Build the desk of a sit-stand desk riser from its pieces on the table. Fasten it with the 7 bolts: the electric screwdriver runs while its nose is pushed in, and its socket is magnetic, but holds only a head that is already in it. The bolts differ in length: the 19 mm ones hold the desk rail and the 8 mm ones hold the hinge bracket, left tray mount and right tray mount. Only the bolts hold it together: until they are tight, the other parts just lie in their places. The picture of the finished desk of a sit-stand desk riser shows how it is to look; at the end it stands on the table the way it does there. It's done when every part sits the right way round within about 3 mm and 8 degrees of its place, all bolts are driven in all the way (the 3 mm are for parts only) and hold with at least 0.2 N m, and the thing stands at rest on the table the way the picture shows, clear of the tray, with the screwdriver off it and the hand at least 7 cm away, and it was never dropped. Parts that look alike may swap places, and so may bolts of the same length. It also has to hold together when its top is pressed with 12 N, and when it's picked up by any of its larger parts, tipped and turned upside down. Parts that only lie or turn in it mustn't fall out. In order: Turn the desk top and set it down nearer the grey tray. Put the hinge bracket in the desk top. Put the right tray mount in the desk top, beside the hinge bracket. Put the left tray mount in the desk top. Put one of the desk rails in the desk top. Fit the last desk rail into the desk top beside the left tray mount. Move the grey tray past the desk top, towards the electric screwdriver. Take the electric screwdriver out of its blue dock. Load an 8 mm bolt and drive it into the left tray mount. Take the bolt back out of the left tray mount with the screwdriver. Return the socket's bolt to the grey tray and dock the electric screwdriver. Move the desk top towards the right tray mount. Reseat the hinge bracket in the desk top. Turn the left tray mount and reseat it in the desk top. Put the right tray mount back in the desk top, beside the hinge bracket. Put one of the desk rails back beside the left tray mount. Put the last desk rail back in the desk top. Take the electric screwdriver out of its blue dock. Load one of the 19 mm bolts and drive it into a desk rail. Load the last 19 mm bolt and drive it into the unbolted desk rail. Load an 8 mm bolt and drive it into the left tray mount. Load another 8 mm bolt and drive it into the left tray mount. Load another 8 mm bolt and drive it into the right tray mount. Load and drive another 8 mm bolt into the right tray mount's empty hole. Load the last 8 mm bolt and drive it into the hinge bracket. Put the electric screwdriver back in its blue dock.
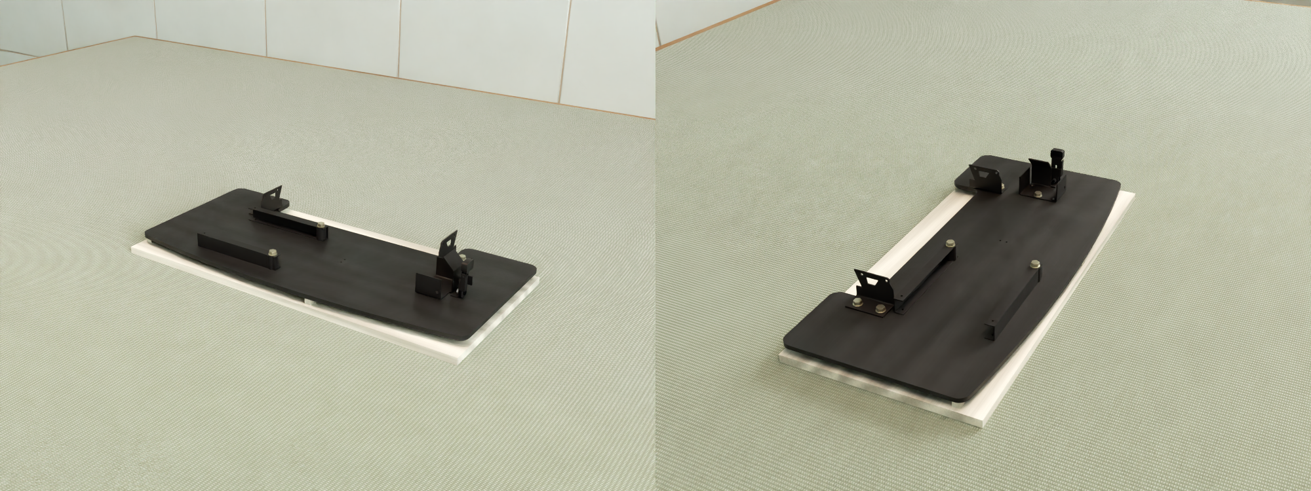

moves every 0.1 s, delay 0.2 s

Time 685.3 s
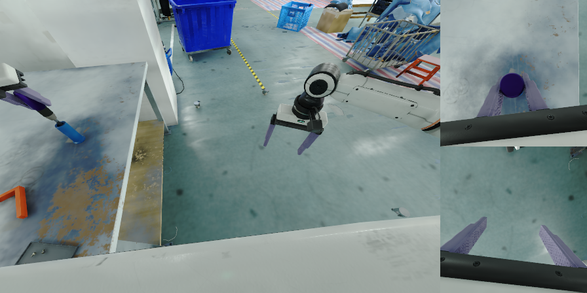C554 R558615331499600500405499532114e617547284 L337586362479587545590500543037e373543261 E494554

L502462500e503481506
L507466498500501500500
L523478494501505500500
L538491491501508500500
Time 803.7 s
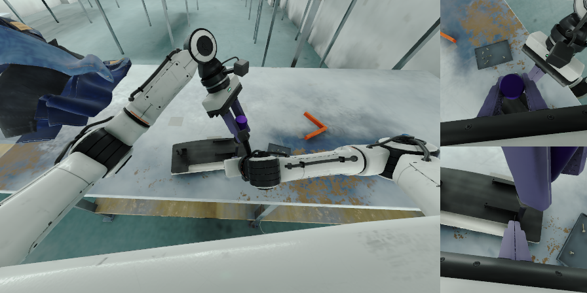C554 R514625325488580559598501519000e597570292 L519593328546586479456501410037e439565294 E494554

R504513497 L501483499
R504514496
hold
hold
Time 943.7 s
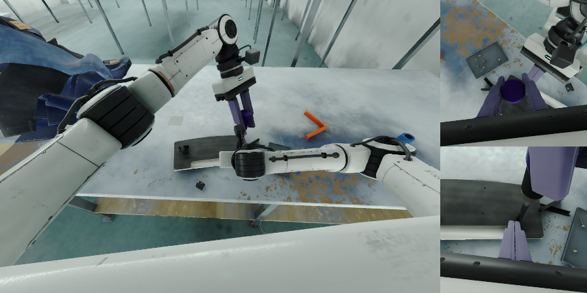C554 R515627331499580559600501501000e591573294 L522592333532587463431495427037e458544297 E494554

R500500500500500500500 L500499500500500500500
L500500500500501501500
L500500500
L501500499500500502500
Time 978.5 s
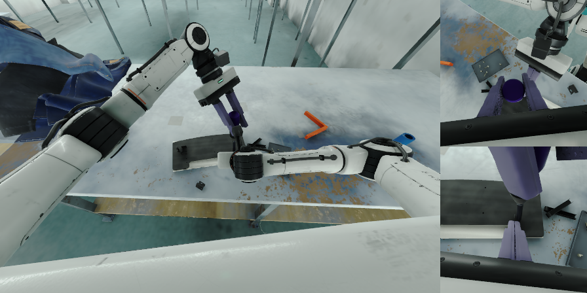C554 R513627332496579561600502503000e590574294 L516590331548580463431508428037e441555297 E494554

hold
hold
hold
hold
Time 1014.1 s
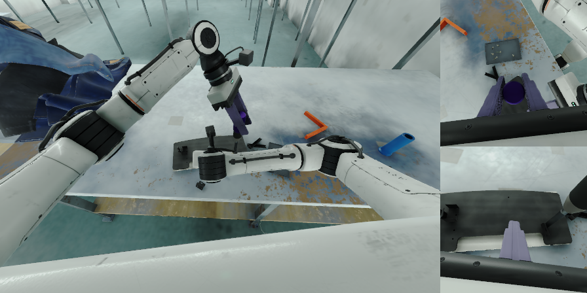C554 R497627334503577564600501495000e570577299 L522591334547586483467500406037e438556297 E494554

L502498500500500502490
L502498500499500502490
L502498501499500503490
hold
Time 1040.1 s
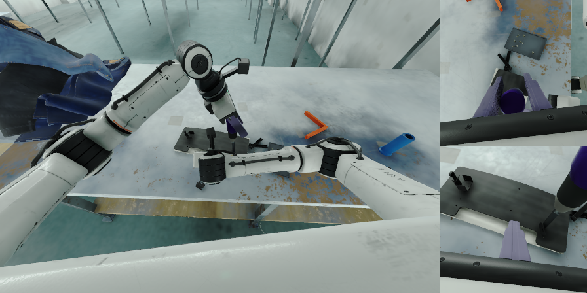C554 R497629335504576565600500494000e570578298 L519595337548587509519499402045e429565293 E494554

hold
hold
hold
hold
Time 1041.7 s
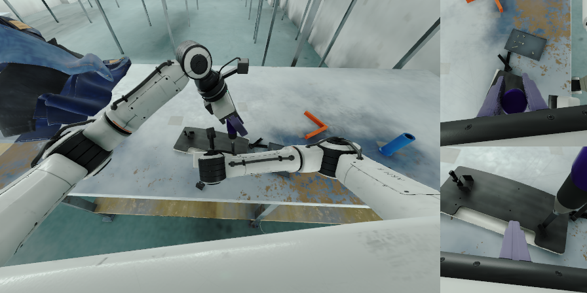C554 R497629335504576565600500494000e570578298 L519595337549587509519499402037e428565293 E494554

hold
hold
hold
hold
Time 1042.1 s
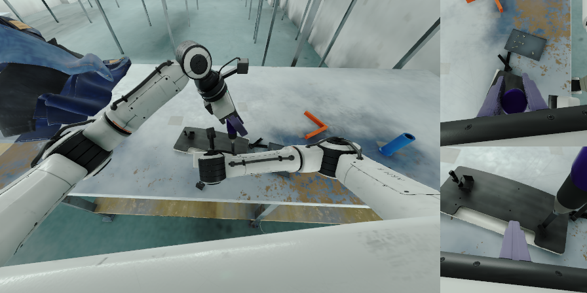C554 R497629335504576565600500494000e570578298 L519595337549587509519499402037e428565293 E494554

hold
hold
hold
hold
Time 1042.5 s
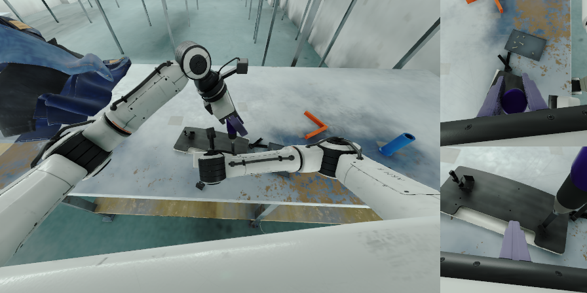C554 R497629335504576565600500494000e570578298 L519595337550586509519499402037e428565293 E494554

hold
hold
hold
hold
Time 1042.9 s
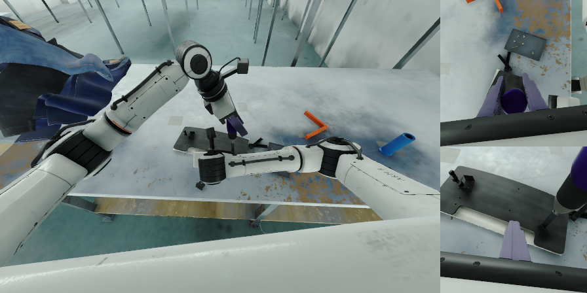C554 R497629335504576565600500494000e570578298 L519595337549587509519499402037e428565293 E494554

hold
L499501500
hold
hold
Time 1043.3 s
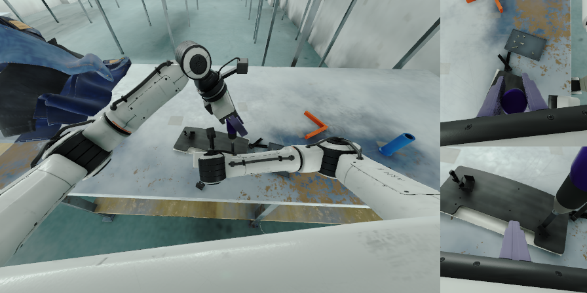C554 R497629335504576565600500494000e570578298 L519595337549587509519499402037e428565293 E494554

hold
hold
hold
hold
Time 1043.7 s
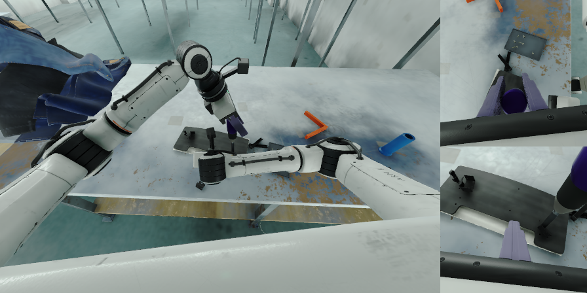C554 R497629335504576565600500494000e570578298 L519595337549587509519499402037e428565293 E494554

hold
hold
hold
hold
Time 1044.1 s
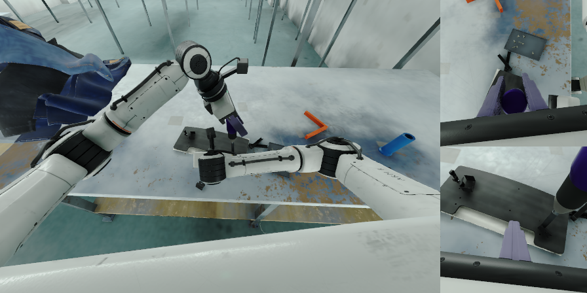C554 R497629335504576565600500494000e570578298 L519595337549587509519499402037e428565293 E494554

hold
hold
hold
hold
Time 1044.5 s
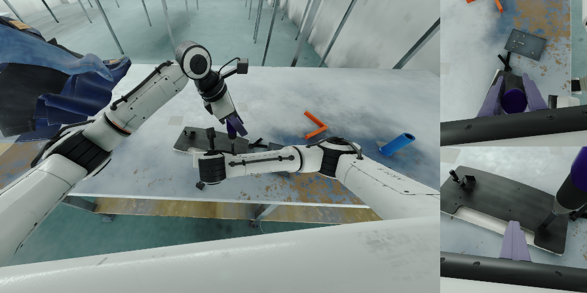C554 R497629335504576565600500494000e570578298 L519595337549587509519499402037e428565293 E494554

hold
hold
hold
hold
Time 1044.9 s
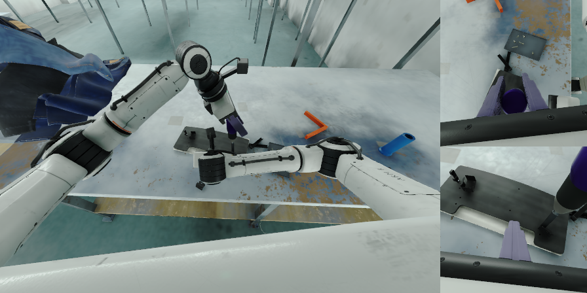C554 R497629335504576565600500494000e570578298 L519595337549587509519499402037e428565293 E494554

hold
hold
hold
hold
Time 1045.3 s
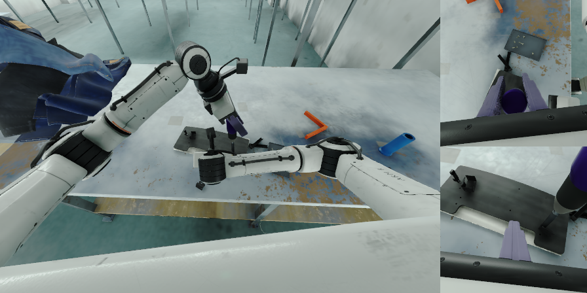C554 R497629335504576565600500494000e570578298 L519595337550586509519499402037e428565293 E494554

hold
hold
hold
hold
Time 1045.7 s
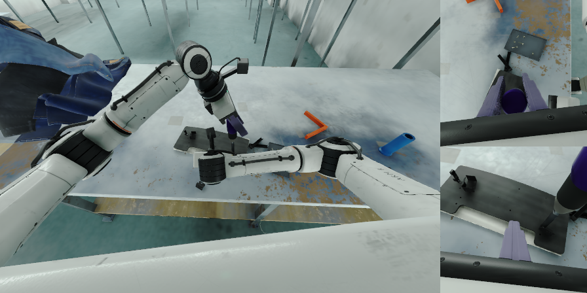C554 R497629335504576565600500494000e570578298 L519595337549587509519499402037e428565293 E494554

hold
hold
hold
hold
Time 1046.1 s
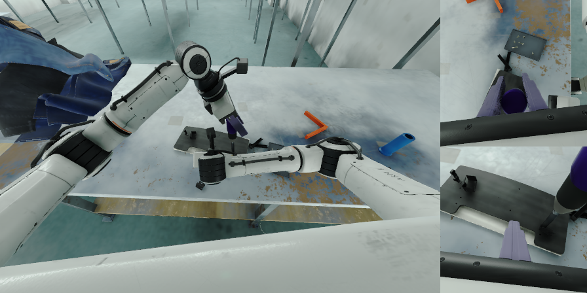C554 R497629335504576565600500494000e570578298 L519595337550586509519499402037e428565293 E494554

hold
hold
hold
hold
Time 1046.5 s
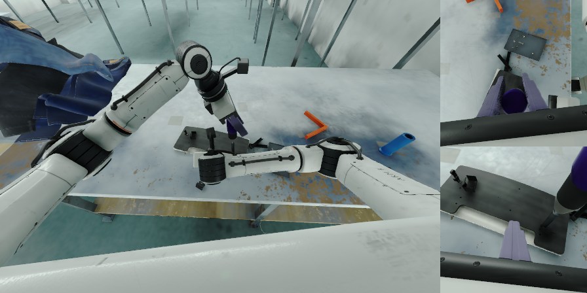C554 R497629335504576565600500494000e570578298 L519595337549587509519499402037e428565293 E494554

hold
hold
hold
hold
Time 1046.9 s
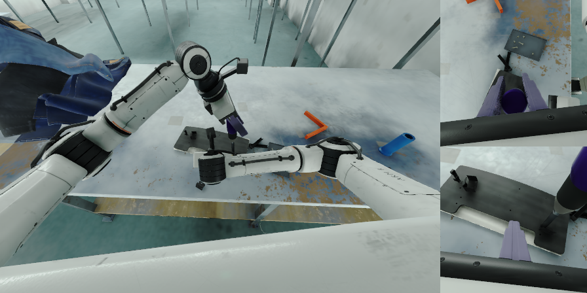C554 R497629335504576565600500494000e570578298 L519595337550586509519499402037e428565293 E494554

hold
hold
hold
hold
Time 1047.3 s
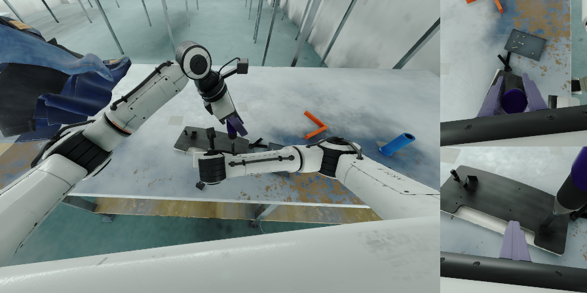C554 R497629335504576565600500494000e570578298 L519595337550586509519499402037e428565293 E494554

hold
hold
hold
hold
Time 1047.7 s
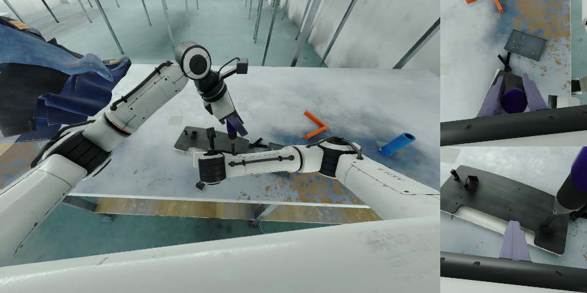C554 R497629335504576565600500494000e570578298 L519595337550586509519499402037e428565293 E494554

hold
hold
hold
hold
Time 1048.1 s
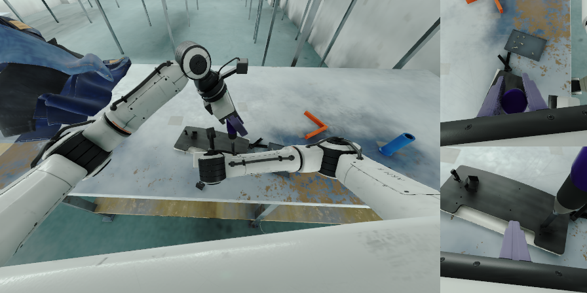C554 R497629335504576565600500494000e570578298 L519595337550586509519499402037e428565293 E494554

hold
R499502500
R499503500
R500504500
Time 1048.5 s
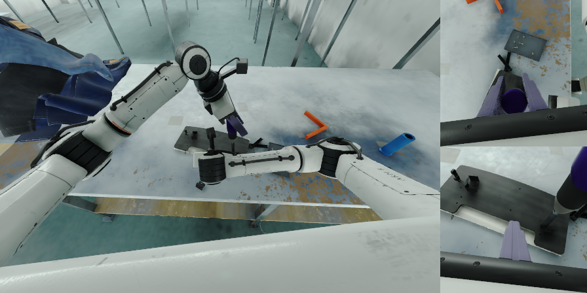C554 R497629335504576565600500494000e570578298 L519595337550586509519499402037e428565293 E494554

R500504500
R501505500
R501507500
hold
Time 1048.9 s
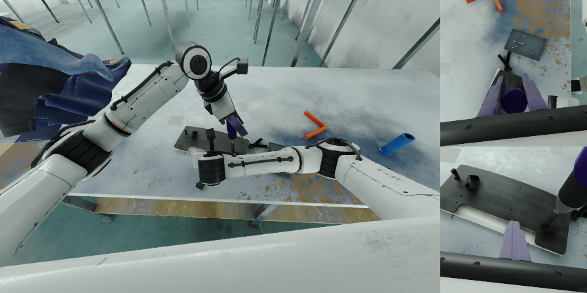C554 R497630335504576565600500494000e569579298 L519595337549586509519499402037e428565293 E494554

hold
hold
hold
hold
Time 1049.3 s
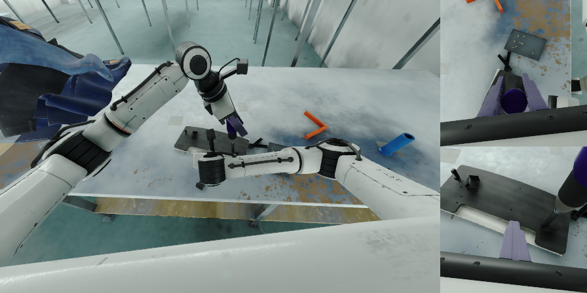C554 R497630335504575566600501494000e569579298 L519595337549586509519499402037e428565293 E494554

hold
hold
hold
hold
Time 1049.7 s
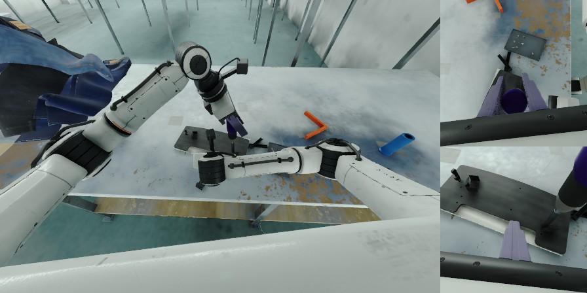C554 R497630335504575566600501494000e569579298 L519595337550586509519499402037e428565293 E494554

hold
hold
hold
hold
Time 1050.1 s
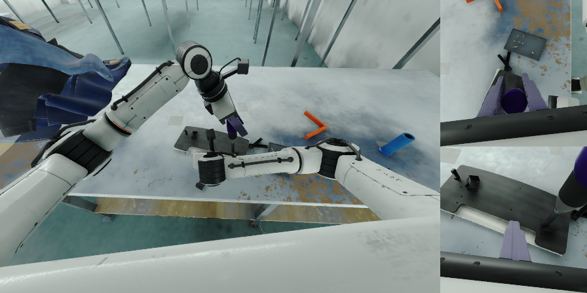C554 R497630335504575566600501494000e569579298 L519595337549587509519500402037e428565293 E494554

hold
hold
hold
hold
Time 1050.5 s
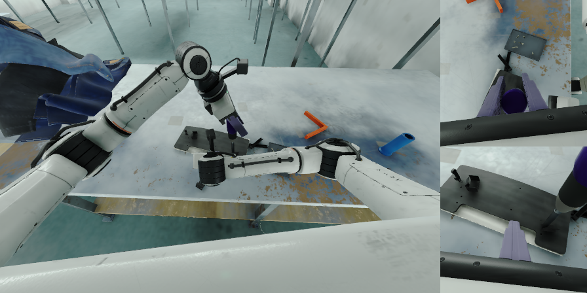C554 R497630335504575566600501494000e569579298 L519595337550586509519499402037e428565293 E494554

hold
hold
hold
hold
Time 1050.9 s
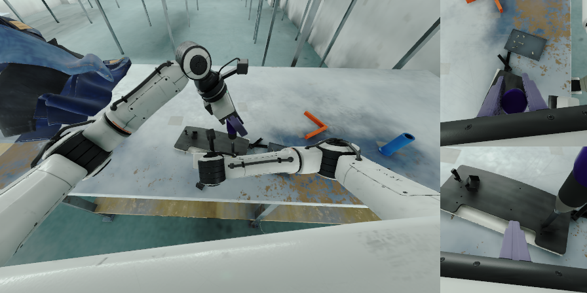C554 R497630335504575566600501494000e569579298 L519595337549586509519499402037e428565293 E494554

hold
hold
hold
hold
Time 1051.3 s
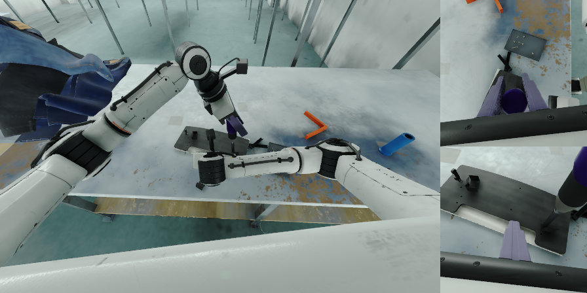C554 R497630335504575566600501494000e569579298 L519595337550586509519499402037e428565293 E494554

hold
hold
hold
hold
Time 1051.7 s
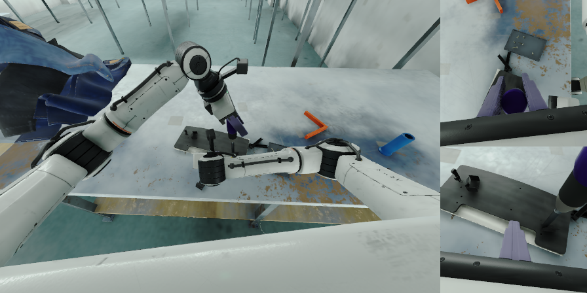C554 R497630335504575566600501494000e569579298 L519595337550586509519499402037e428565293 E494554

hold
hold
hold
hold
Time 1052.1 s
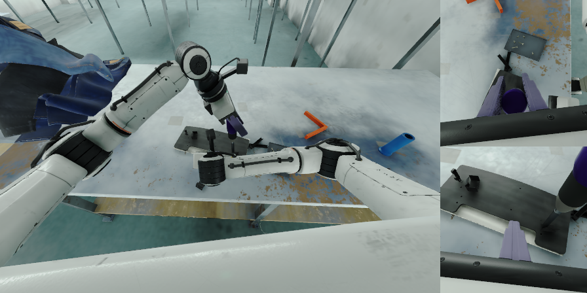C554 R497630335504575566600501494000e569579298 L519595337550586509519499402037e428565293 E494554

hold
hold
hold
hold
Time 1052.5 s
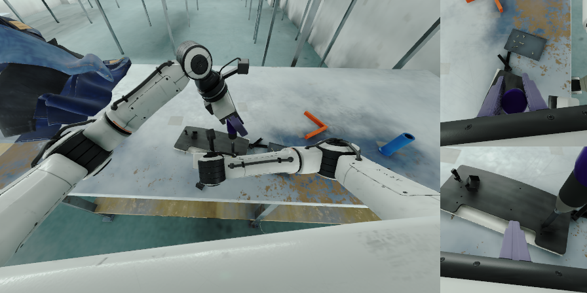C554 R497630335504575566600501494000e569579298 L519595337549587509519500402037e428565293 E494554

hold
hold
hold
hold
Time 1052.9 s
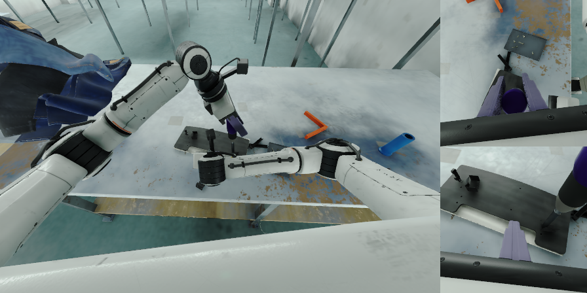C554 R497630335504575566600501494000e569579298 L519595337549587509519499402037e428565293 E494554

hold
hold
hold
hold
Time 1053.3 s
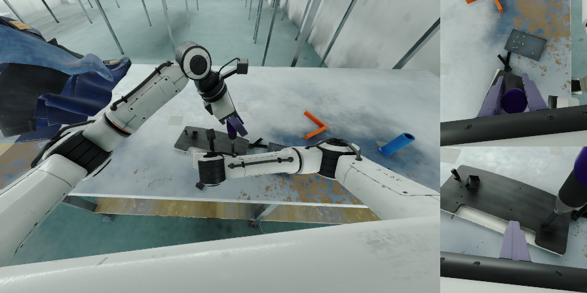C554 R497630335504575566600501494000e569579298 L519595337550586509519499402037e428565293 E494554

hold
hold
hold
hold
